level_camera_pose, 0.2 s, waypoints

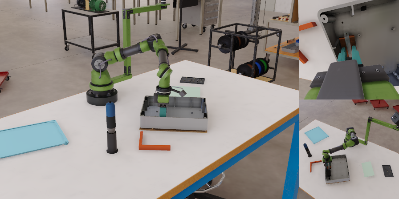R 63 752 1566, -2 100 0, 9 0 100, 20. Camera 803, 0 39 92, 100 0 0
R516688641498600500509500600020

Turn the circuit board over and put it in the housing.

R516680642498600500509500600030
